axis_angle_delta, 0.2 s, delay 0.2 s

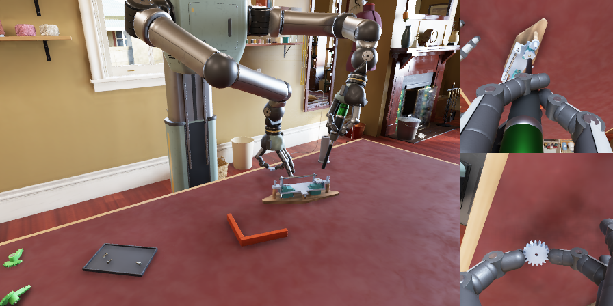R 300 145 785, 0 0 -100, 85 52 -1, 23, tips 0 -21 129, 23 78 145, 0 20 130, -23 82 144. L 535 222 985, 3 -40 -92, 100 1 3, 23, tips 0 10 145, 23 5 140, 0 -31 149, -23 1 142. Base. Camera 1122 -569 1256, -79 50 -35, 54 84 -2

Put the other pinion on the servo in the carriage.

right position: 0.2 -0.1 1.2; rotation: -0.03 0.05 1.00 1.2; gripper: 0.8; thumb: 0.0 0.8 -0.4; index: 0.0 0.1 0.0; middle: 0.0 -1.3 -0.7; ring: 0.0 0.0 0.0
left position: 0.0 0.0 0.1; rotation: 0.86 0.50 0.02 0.1; gripper: 0.7; thumb: 0.0 -2.3 -1.2; index: 0.0 -0.1 0.0; middle: 0.0 3.9 -1.5; ring: 0.0 0.1 0.0
base: 0.0 0.0 0.0
